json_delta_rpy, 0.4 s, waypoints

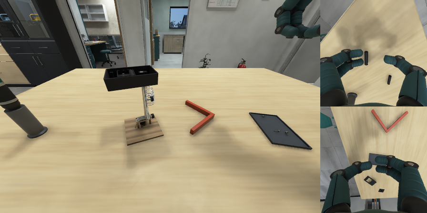R 426 -255 264, 1 -2 -100, 100 -1 1, 6, tips 0 -12 129, 12 11 131, -12 11 131. L 313 630 31, 1 1 -100, 66 75 1, 42, tips 0 30 129, 12 -29 131, -12 -29 131. Base. Head 0 35. Camera 197 0 274, 82 0 -58, 0 -100 0

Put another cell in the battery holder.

{"right": {"position": {"x": -1.4, "y": 0.5, "z": -7.6}, "rotation": {"roll": 0.3, "pitch": 0.8, "yaw": 0.2}, "grip": 0.06, "thumb": {"thumb_x": 0.0, "thumb_y": 0.1, "thumb_z": 0.0}, "index": {"index_x": 0.0, "index_y": -0.3, "index_z": 0.0}, "middle": {"middle_x": 0.0, "middle_y": 0.1, "middle_z": 0.2}}, "left": {"position": {"x": -4.0, "y": -1.5, "z": -5.5}, "rotation": {"roll": 0.0, "pitch": 0.6, "yaw": 0.1}, "grip": 0.34, "thumb": {"thumb_x": 0.0, "thumb_y": -0.2, "thumb_z": -0.1}, "index": {"index_x": 0.0, "index_y": 0.8, "index_z": -0.1}, "middle": {"middle_x": 0.0, "middle_y": -0.1, "middle_z": -0.1}}, "base": {"forward": -0.3, "left": 0.2, "turn_left": 0.0}}
